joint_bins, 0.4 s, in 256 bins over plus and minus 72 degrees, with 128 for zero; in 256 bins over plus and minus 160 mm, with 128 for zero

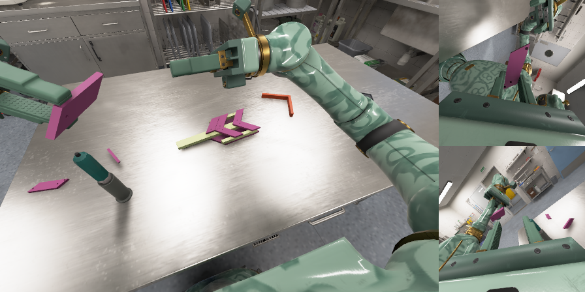R joints 63 43 -37 116 -68 53 -28, 467 -45 354, 0 100 0, 87 0 -50, 46. L joints 118 58 -89 111 -39 79 4, 390 103 372, -39 -84 -38, -8 -38 92, 27. Torso joints 229. Base. Head -18 52. Camera 185 -24 496, 59 -19 -79, -32 -95 0

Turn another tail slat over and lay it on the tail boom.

129 128 128 129 128 128 130 106 139 121 116 127 161 101 195 0 126 128 128 128 128 128
